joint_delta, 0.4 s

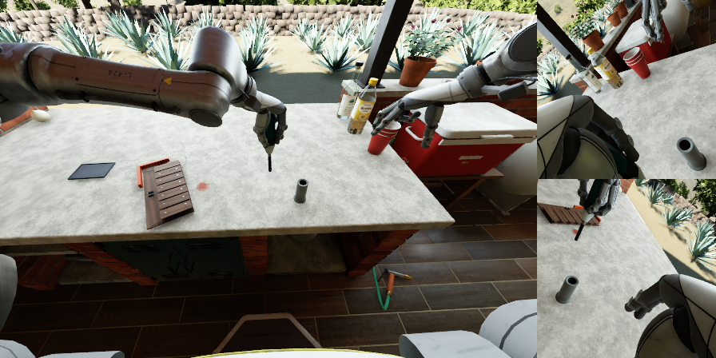R joints 121 101 -112 119 123 -51 -20, 539 -379 280, 0 0 -100, 64 77 0, 104, tips 9 -10 133, 26 112 135, 7 112 136, -11 43 71. L joints 98 53 -78 127 72 -56 57, 551 -31 272, 3 -3 -100, -66 75 -5, 21, tips 16 -32 133, 25 -64 134, 6 -74 135, -11 -66 130. Torso joints 612. Base. Camera 136 -5 552, 69 -3 -72, -4 -100 0

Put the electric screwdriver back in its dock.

R503501502500501497502499t500500501i500500500m500500500r500500499 L515369481416466514506485t494475491i500502499m500518492r501504499 T498 B500500500
